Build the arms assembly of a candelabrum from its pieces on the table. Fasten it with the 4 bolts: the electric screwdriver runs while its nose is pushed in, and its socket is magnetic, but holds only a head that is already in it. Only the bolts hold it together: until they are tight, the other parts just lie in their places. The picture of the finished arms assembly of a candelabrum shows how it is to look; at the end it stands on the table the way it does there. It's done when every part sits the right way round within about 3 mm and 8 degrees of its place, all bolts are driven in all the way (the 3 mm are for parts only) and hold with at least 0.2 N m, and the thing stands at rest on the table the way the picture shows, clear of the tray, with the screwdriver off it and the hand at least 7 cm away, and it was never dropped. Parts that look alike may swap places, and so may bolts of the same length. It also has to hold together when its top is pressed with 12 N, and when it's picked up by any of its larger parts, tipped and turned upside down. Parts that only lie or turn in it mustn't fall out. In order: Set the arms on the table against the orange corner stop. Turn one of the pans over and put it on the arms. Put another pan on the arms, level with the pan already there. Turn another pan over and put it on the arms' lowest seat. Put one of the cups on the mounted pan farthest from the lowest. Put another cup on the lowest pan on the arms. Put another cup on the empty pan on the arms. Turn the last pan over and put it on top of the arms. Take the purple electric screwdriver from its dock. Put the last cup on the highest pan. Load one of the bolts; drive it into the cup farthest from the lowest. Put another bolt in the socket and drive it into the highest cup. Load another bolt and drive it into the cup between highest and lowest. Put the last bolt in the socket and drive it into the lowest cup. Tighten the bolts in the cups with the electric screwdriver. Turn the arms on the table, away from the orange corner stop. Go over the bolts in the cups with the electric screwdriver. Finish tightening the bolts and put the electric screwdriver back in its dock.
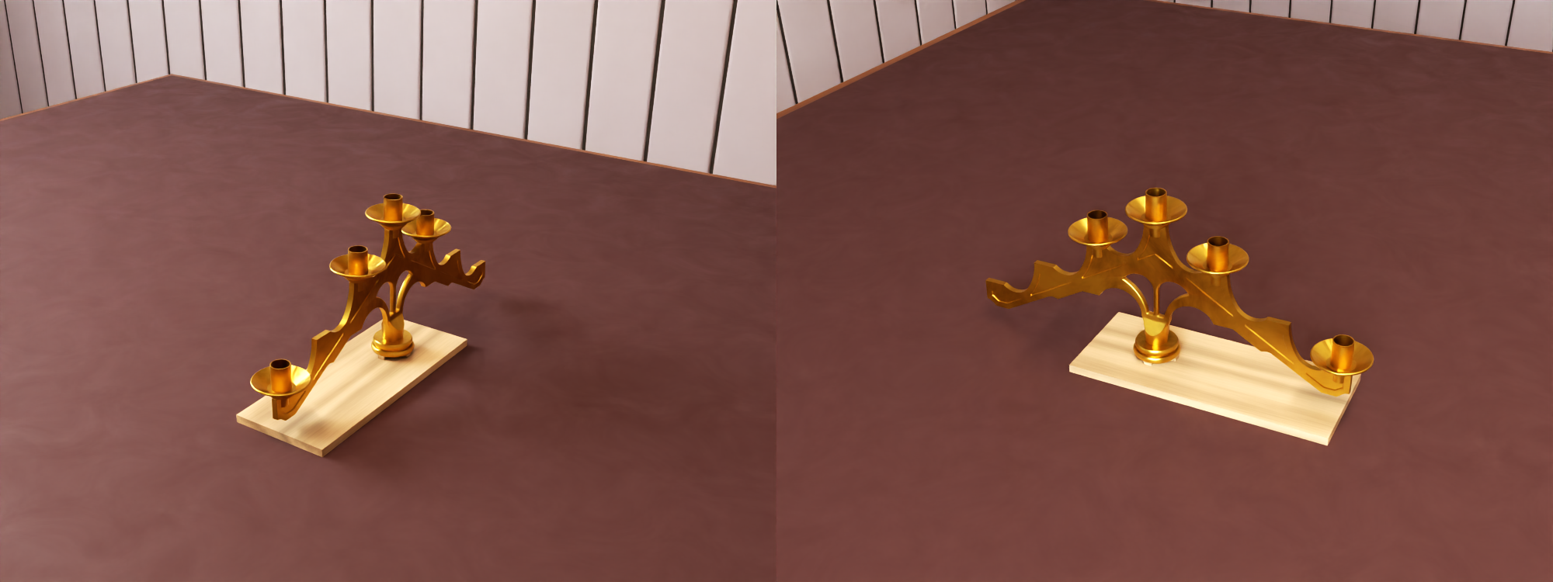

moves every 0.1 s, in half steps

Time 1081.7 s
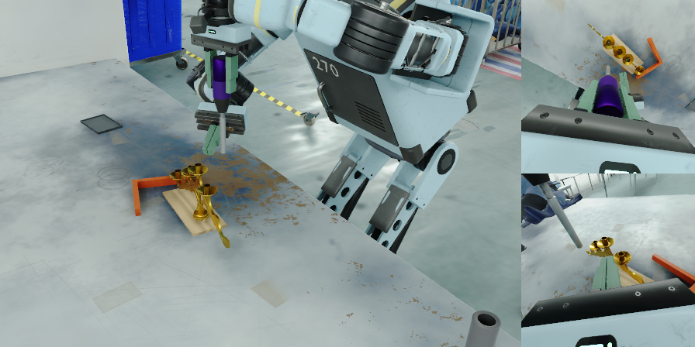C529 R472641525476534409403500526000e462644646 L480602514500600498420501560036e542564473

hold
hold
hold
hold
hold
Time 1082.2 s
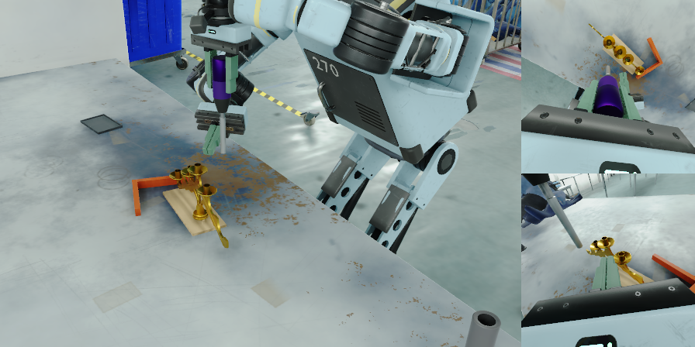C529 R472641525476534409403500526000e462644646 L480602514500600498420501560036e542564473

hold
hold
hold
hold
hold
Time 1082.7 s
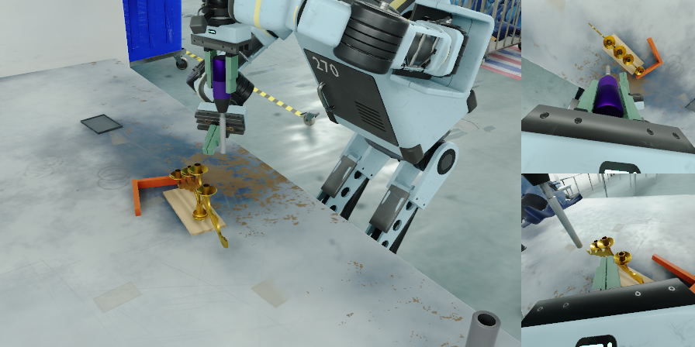C529 R472641525476534409403500526000e462644646 L480602514500600498420501560036e542564473

hold
hold
hold
hold
hold
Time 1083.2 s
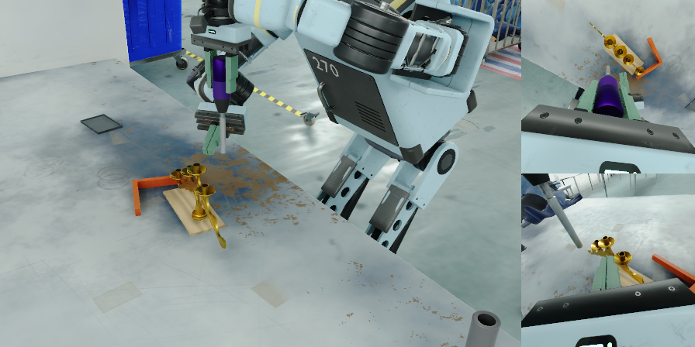C529 R472641525476534409403500526000e462644646 L480602514500600498420501560036e542564473

hold
hold
hold
hold
hold
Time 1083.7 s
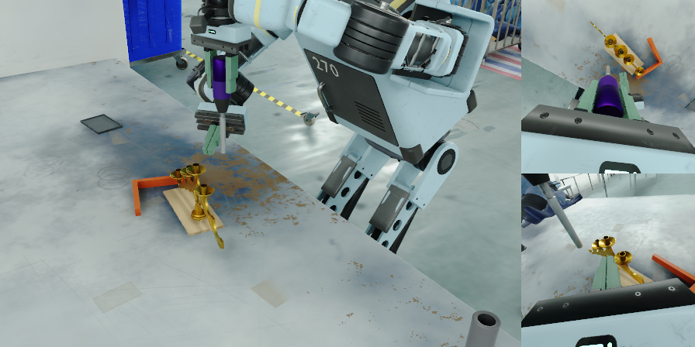C529 R472641525476534409403500526000e462644646 L480602514500600498420501560036e542564473

hold
hold
hold
hold
hold
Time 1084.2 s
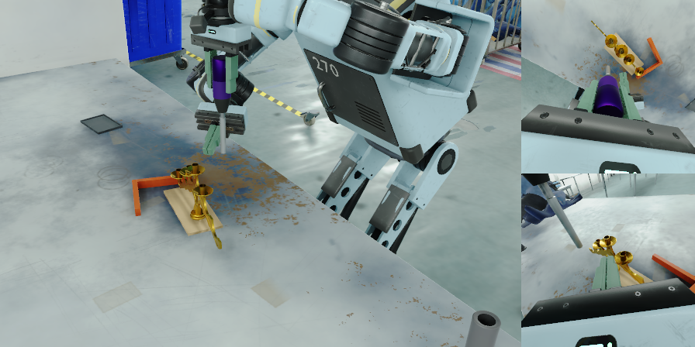C529 R472641525476534409403500526000e462644646 L480602514500600498420501560036e542564473

hold
hold
hold
hold
hold
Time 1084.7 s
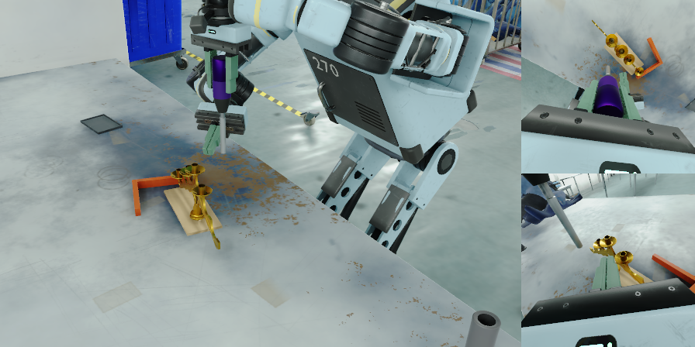C529 R472641525476534409403500526000e462644646 L480602514500600498420501560036e542564473

hold
hold
hold
hold
hold
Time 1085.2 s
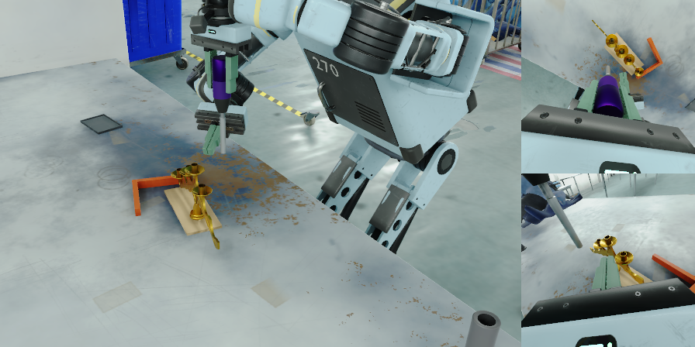C529 R472641525476534409403500526000e462644646 L480602514500600498420501560036e542564473

hold
hold
hold
hold
hold
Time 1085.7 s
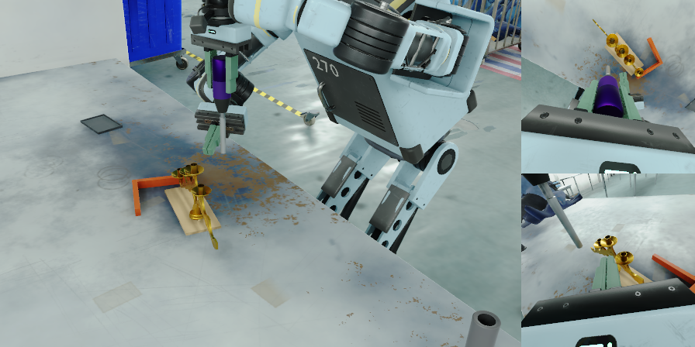C529 R472641525476534409403500526000e462644646 L480602514500600498420501560036e542564473

hold
hold
hold
hold
hold
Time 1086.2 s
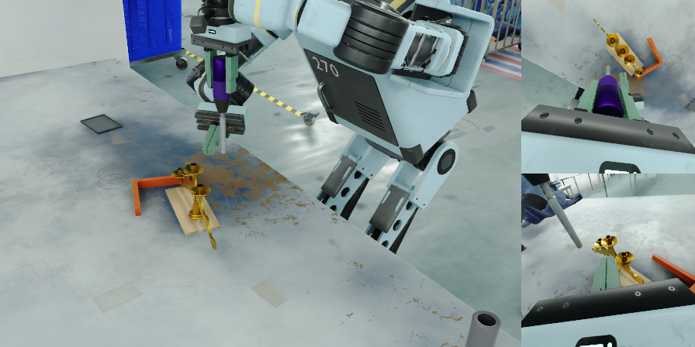C529 R472641525476534409403500526000e462644646 L480602514500600498420501560036e542564473

hold
hold
hold
hold
hold
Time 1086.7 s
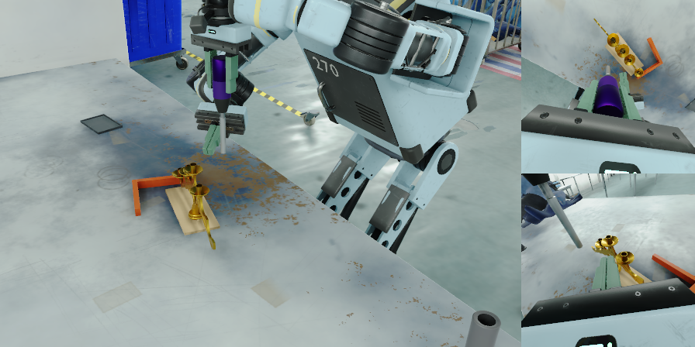C529 R472641525476534409403500526000e462644646 L480602514500600498420501560036e542564473

hold
hold
hold
hold
hold
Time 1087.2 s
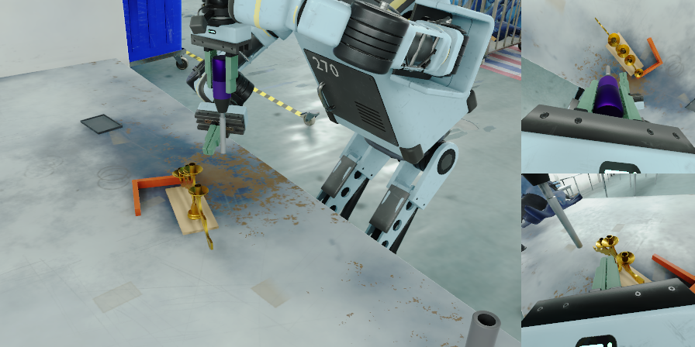C529 R472641525476534409403500526000e462644646 L480602514500600498420501560036e542564473

hold
hold
hold
hold
hold
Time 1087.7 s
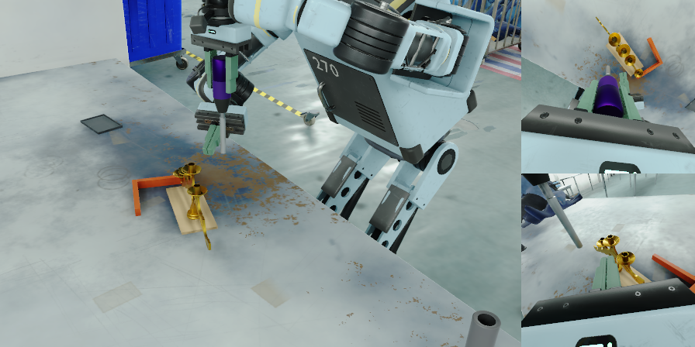C529 R472641525476534409403500526000e462644646 L480602514500600498420501560036e542564473

hold
hold
hold
hold
hold
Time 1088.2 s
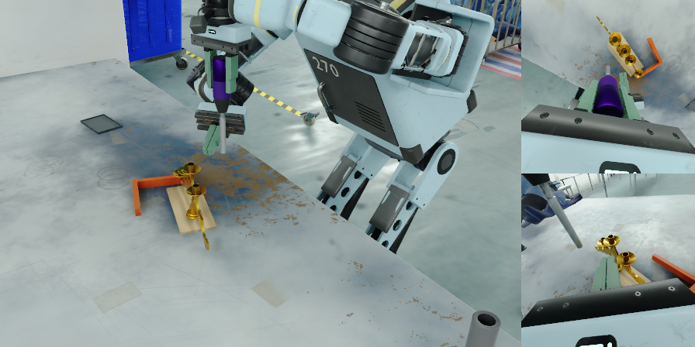C529 R472641525476534409403500526000e462644646 L480602514500600498420501560036e542564473

hold
hold
hold
hold
hold
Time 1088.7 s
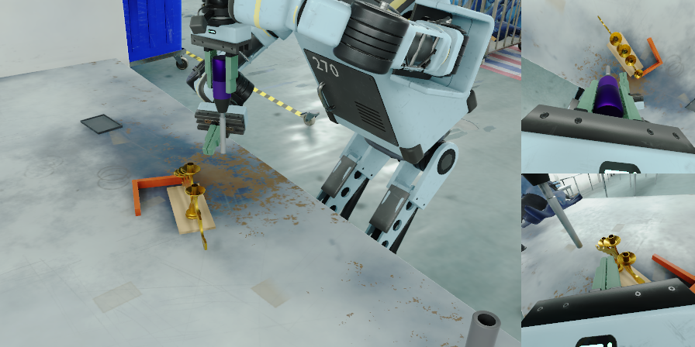C529 R472641525476534409403500526000e462644646 L480602514500600498420501560036e542564473

hold
hold
hold
hold
hold
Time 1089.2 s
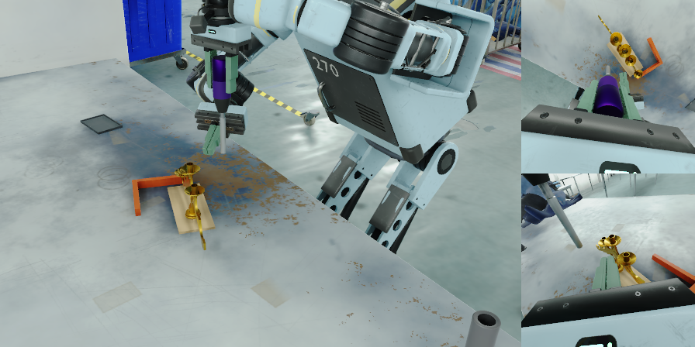C529 R472641525476534409403500526000e462644646 L480602514500600498420501560036e542564473

hold
hold
hold
hold
hold
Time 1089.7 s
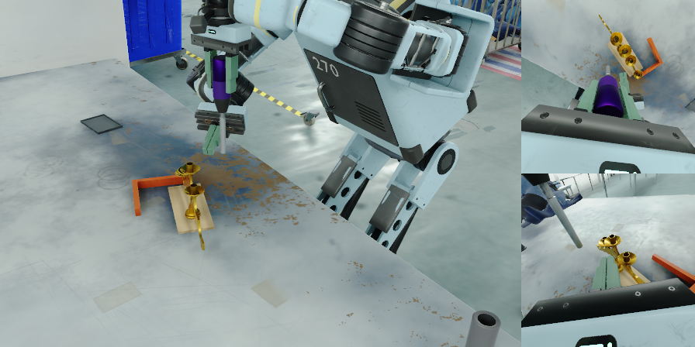C529 R472641525476534409403500526000e462644646 L480602514500600498420501560036e542564473

hold
hold
hold
hold
hold
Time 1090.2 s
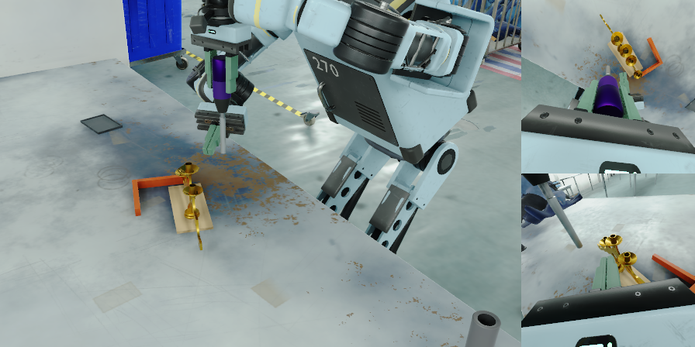C529 R472641525476534409403500526000e462644646 L480602514500600498420501560036e542564473

hold
hold
hold
hold
hold
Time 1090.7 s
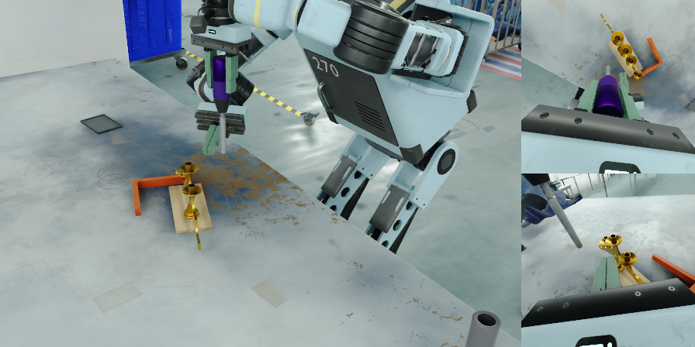C529 R472641525476534409403500526000e462644646 L480602514500600498420501560036e542564473

hold
hold
hold
hold
hold
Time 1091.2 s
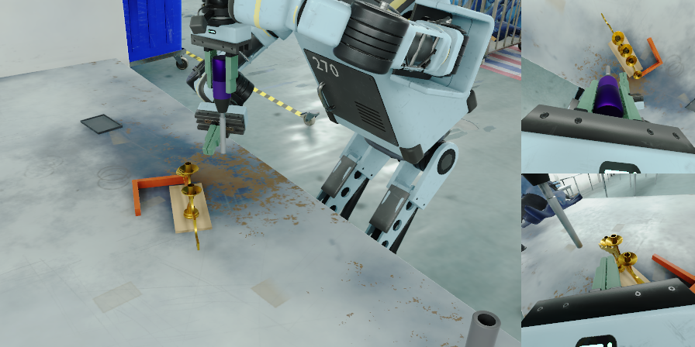C529 R472641525476534409403500526000e462644646 L480602514500600498420501560036e542564473

hold
hold
hold
hold
hold
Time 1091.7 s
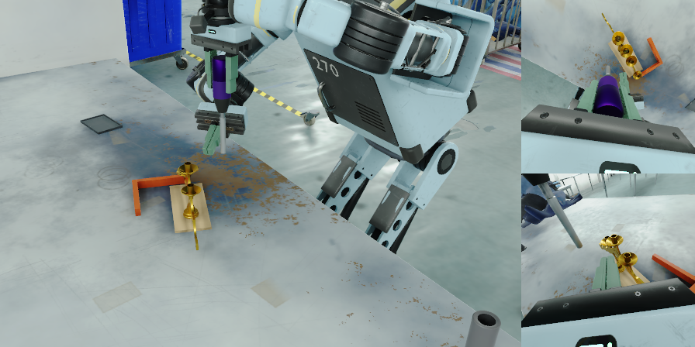C529 R472641525476534409403500526000e462644646 L480602514500600498420501560036e542564473

hold
hold
hold
hold
hold
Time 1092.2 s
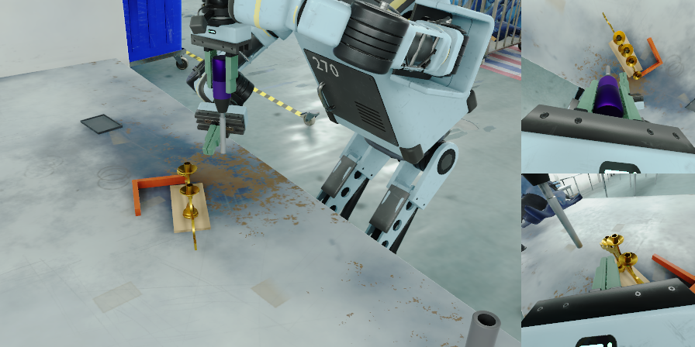C529 R472641525476534409403500526000e462644646 L480602514500600498420501560036e542564473

hold
hold
hold
hold
hold
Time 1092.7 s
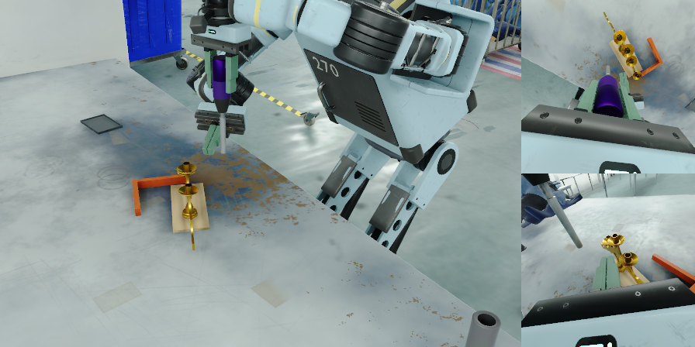C529 R472641525476534409403500526000e462644646 L480602514500600498420501560036e542564473

hold
hold
R502506499501504497500
R504516501504510494500
R507532502512522492500
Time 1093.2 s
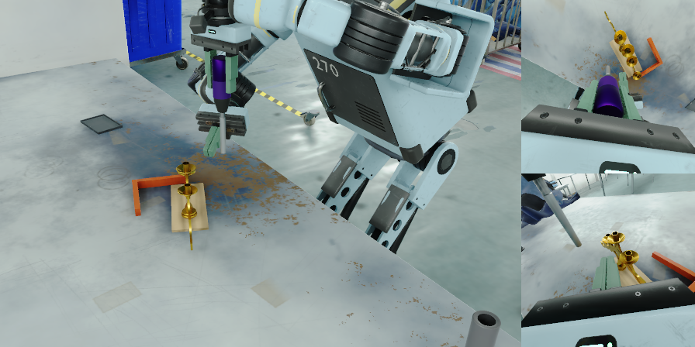C529 R472642525474535410404501528000e463645645 L480602514500600498420501560036e542564473

R511548503519536487500
R508560504523544482500e548540435
R498562507525548481500
R479558507526548483500
R462556506524546484500
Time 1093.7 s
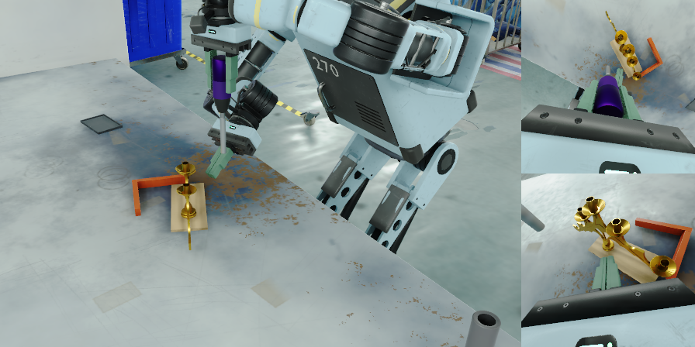C529 R471658526450559437424504565000e476655629 L480602514500600498420501560036e542564473

R457550504520540485500e520502451
R467544503517534488500
R481536500510522492500
R492530501505510496500
R496522501502504499500
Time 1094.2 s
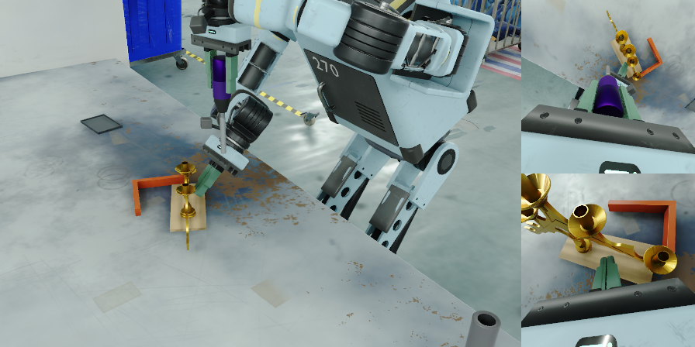C529 R463668526442571459443501582000e480656621 L480602514500600498420501560036e542564473

R501518502
R503514501
R501514502
R498516501
hold
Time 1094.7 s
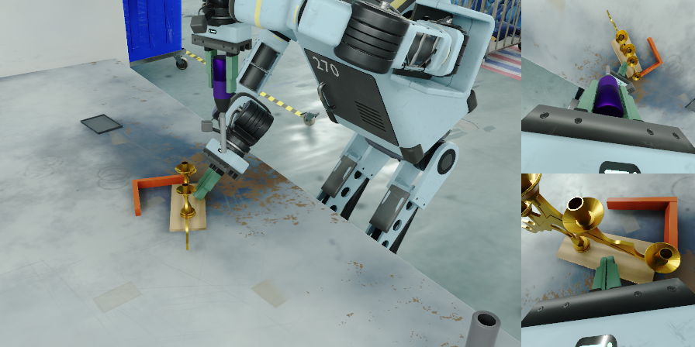C529 R463670526441570459444501583000e481656621 L480602514499600498420501560036e542564473

hold
hold
hold
hold
hold
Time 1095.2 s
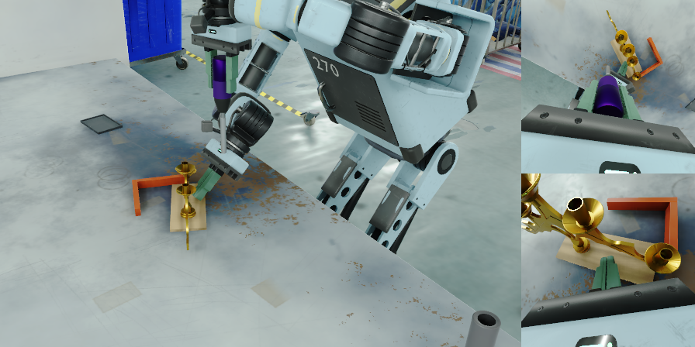C529 R463670526441569459444501583000e481656621 L480602514499600498420501560036e542564472

hold
hold
hold
hold
hold
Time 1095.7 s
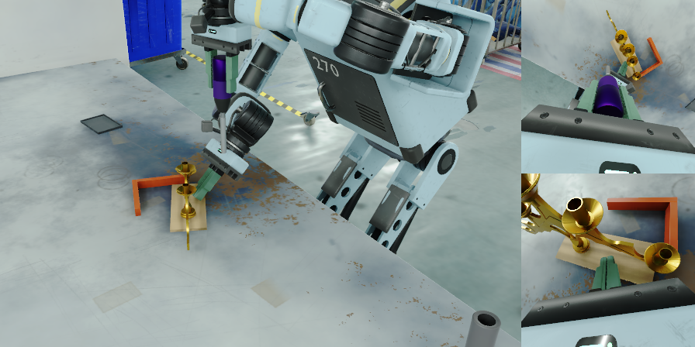C529 R463670526441569459444501583000e481656621 L480602514499600498420501560036e542564473

hold
hold
hold
hold
hold
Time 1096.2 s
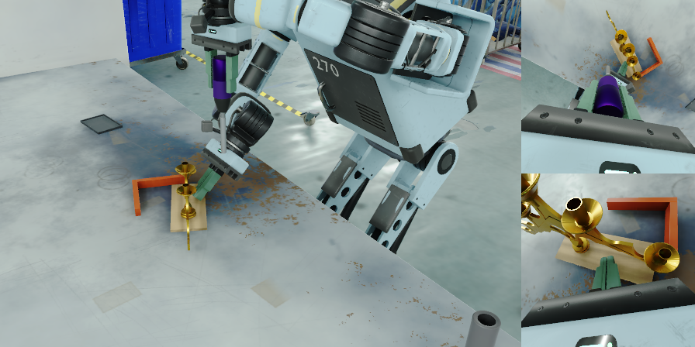C529 R463670526441569459444501583000e481656621 L480602514499600498420501560036e542564473

hold
hold
hold
hold
hold
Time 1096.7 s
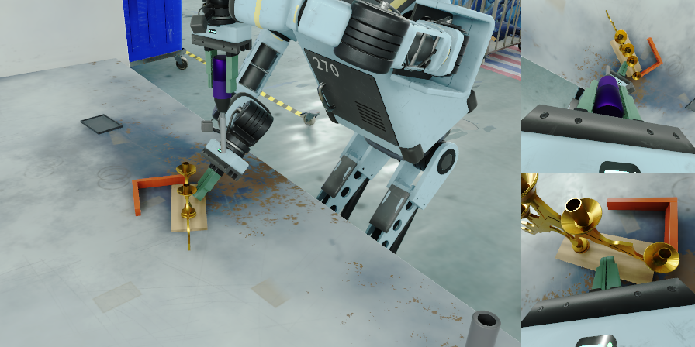C529 R463670526441569459444501583000e481656621 L480602515499600498420501560036e542564473

hold
hold
hold
hold
hold
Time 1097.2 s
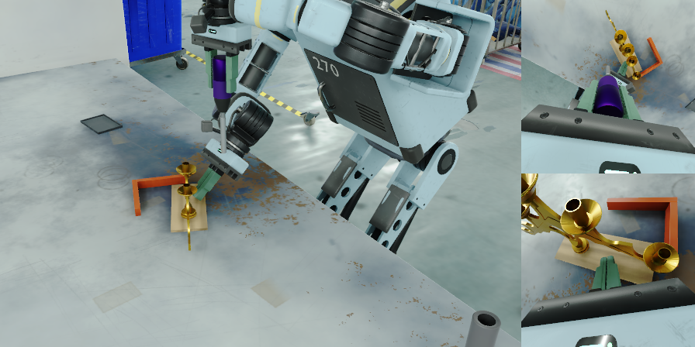C529 R463670526441570459444501583000e481656621 L480602515499600498420501560036e542564473

hold
hold
hold
hold
hold
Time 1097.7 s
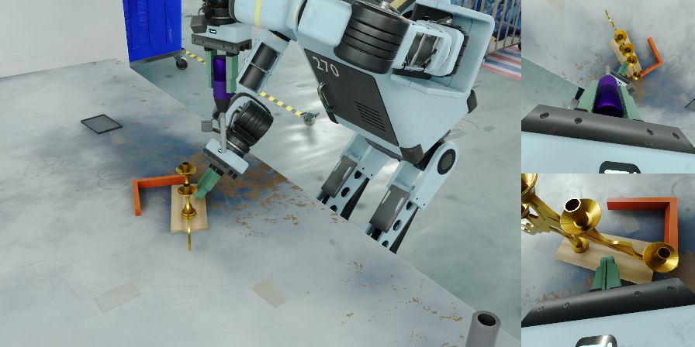C529 R463670526441569459444501583000e481656621 L480602514499600498420501560036e542564473

hold
hold
hold
hold
hold
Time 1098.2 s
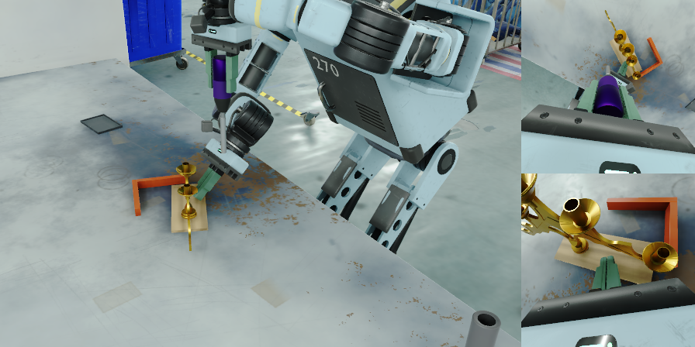C529 R463670526441569459444501583000e481656621 L480602514499600498420501560036e542564473

hold
hold
hold
hold
hold
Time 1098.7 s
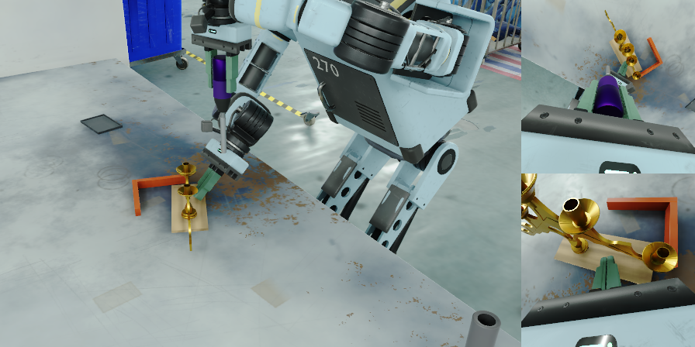C529 R463670526441570459444501583000e481656621 L480602515499600498420501560036e542564473

hold
hold
hold
hold
hold
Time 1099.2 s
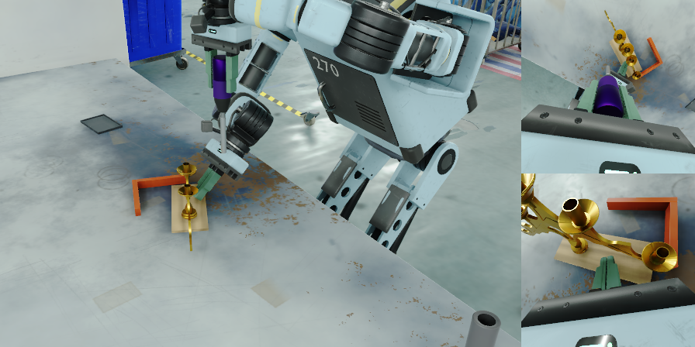C529 R463670526441570459444501583000e481656621 L480602515499600498420501560036e542564473

hold
hold
hold
hold
hold
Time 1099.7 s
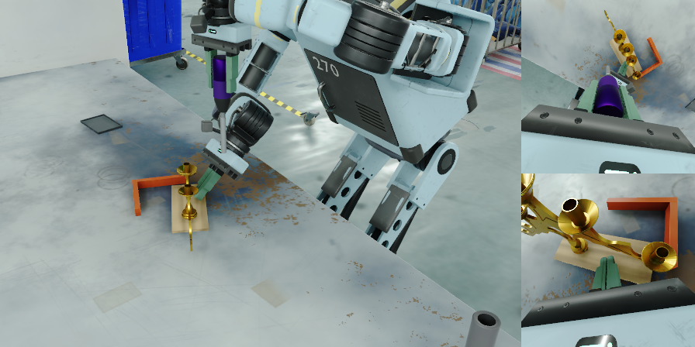C529 R463670526441570459444501583000e481656621 L480602514499600498420501560036e542564473

hold
hold
hold
hold
hold
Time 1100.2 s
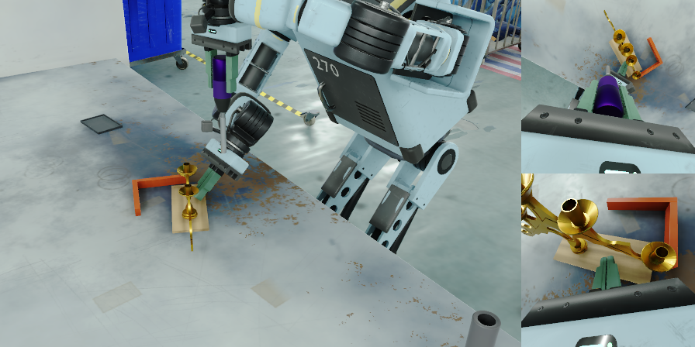C529 R463670526441569459444501583000e481656621 L480602514499600498420501560036e542564473

hold
hold
hold
hold
hold
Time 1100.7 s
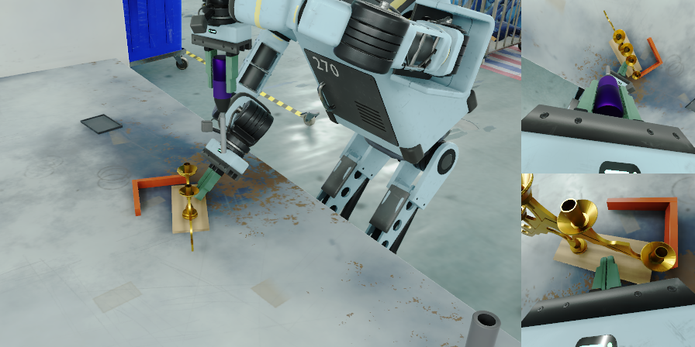C529 R463670526441569459444501583000e481656621 L480602514499600498420501560036e542564473

hold
hold
hold
hold
hold
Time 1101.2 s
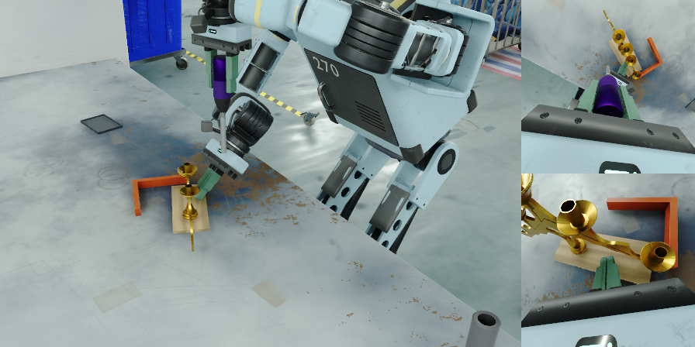C529 R463670526441570459444501583000e481656621 L480602515499600498420501560036e542564473

hold
hold
hold
hold
hold
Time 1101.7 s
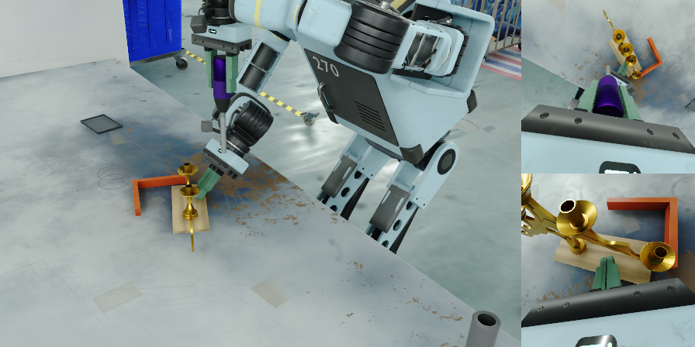C529 R463670526441570459444501583000e481656621 L480602514499600498420501560036e542564473

hold
hold
hold
hold
hold
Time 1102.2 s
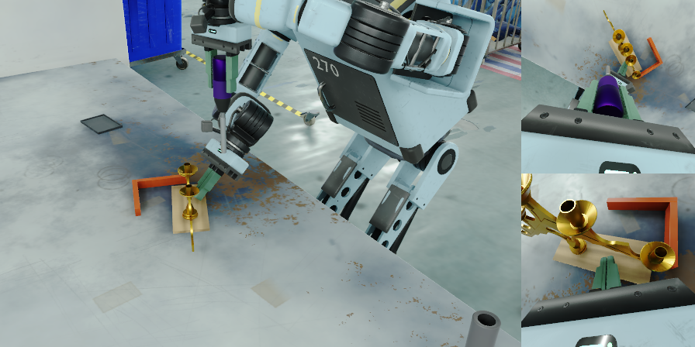C529 R463670526441570459444501583000e481656621 L480602514499600498420501560036e542564473

hold
hold
hold
hold
hold
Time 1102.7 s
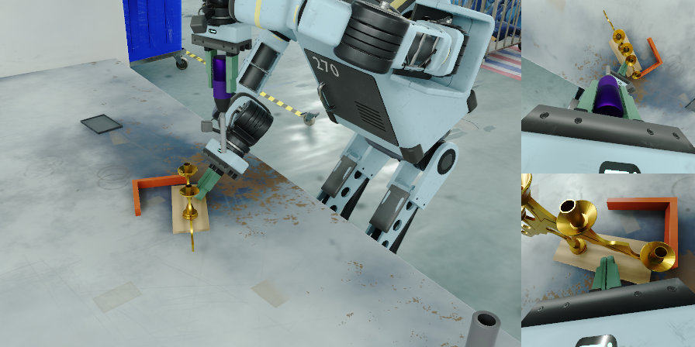C529 R463670526441570459444501583000e481656621 L480602514499600498420501560036e542564473

hold
hold
hold
hold
hold
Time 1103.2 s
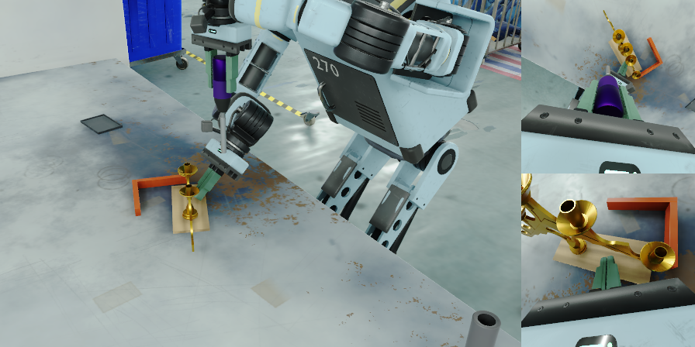C529 R463670526441570459444501583000e481656621 L480602515499600498420501560036e542564473

hold
hold
hold
hold
hold
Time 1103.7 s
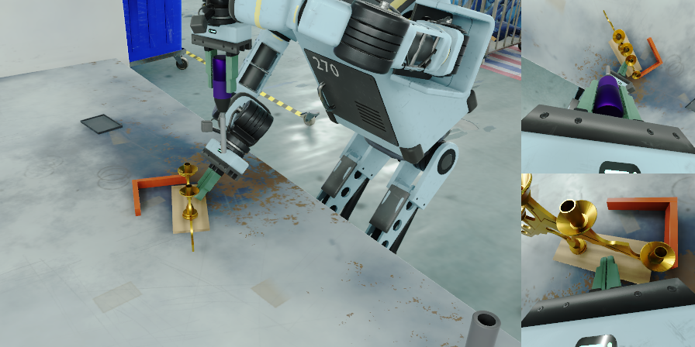C529 R463670526441570459444501583000e481656621 L480602514499600498420501560036e542564473

hold
hold
hold
hold
hold
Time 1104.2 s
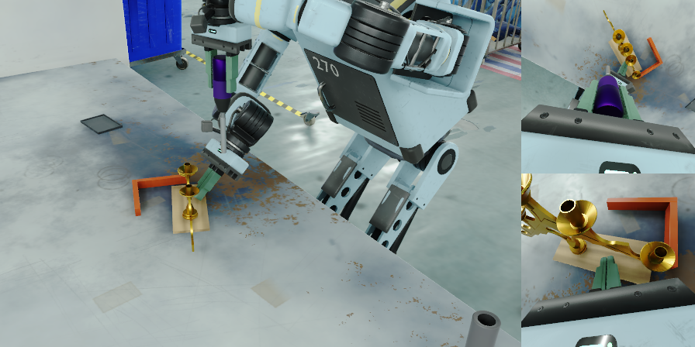C529 R463670526441569459444501583000e481656621 L480602514499600498420501560036e542564473

hold
hold
hold
hold
hold
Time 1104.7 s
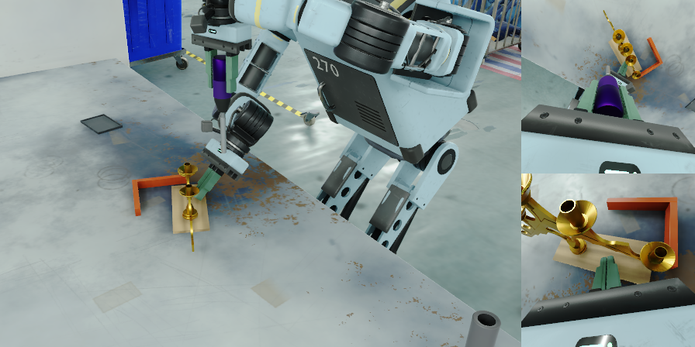C529 R463670526441570459444501583000e481656621 L480602515499600498420501560036e542564473

hold
hold
hold
hold
hold
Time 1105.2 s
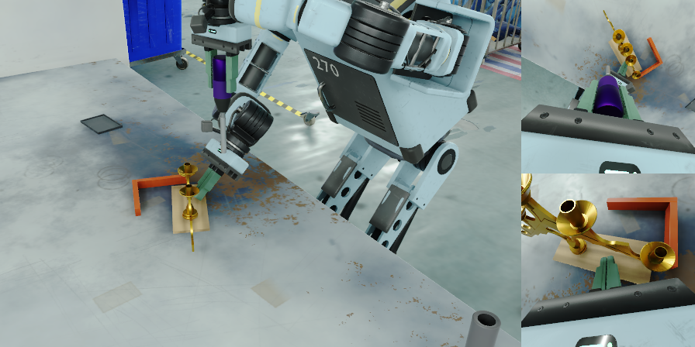C529 R463670526441570459444501583000e481656621 L480602514499600498420501560036e542564473

hold
hold
hold
hold
hold
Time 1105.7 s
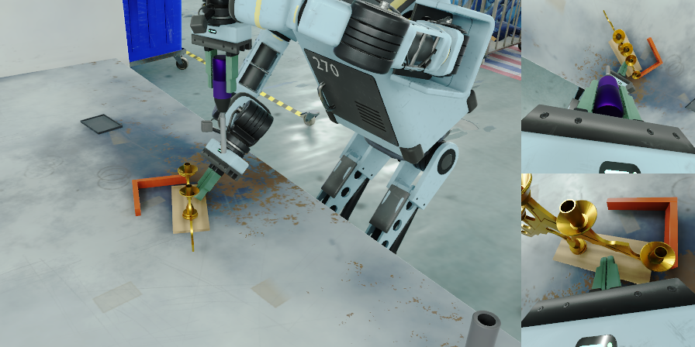C529 R463670526441570459444501583000e481656621 L480602514499600498420501560036e542564473

hold
hold
hold
hold
hold
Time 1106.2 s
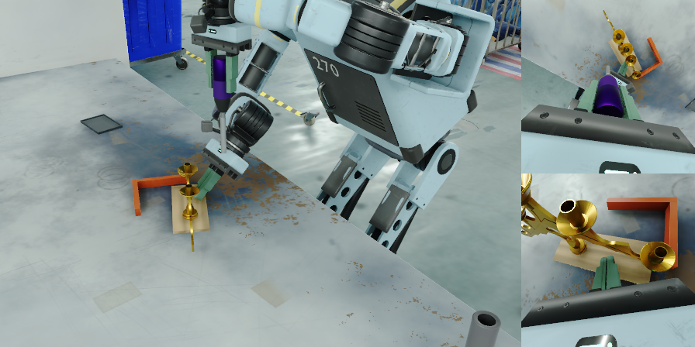C529 R463670526441570459444501583000e481656621 L480602514499600498420501560036e542564473

hold
hold
hold
hold
hold
